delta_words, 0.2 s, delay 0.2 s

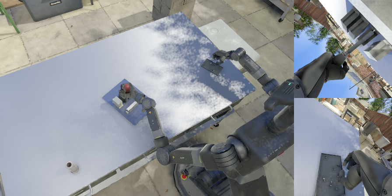R 577 1203 1024, -10 99 0, -42 -5 90, 5, tips 18 32 107, 18 62 108, 6 43 74, -10 40 66, -21 39 60. L -138 1082 668, -100 3 -1, 0 -10 -100, 0, tips 35 -62 103, 20 -36 71, 5 -34 71, -9 -30 67, -21 -29 65. Base. Camera 1244, 4 87 50, 100 -4 0

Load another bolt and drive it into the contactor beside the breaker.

R right 0t500500500i500500500m500500500r500500499l500500500 L left 1 up 1 tipaway 0t499497499i502492485m499489486r499489486l499488482 B500500500
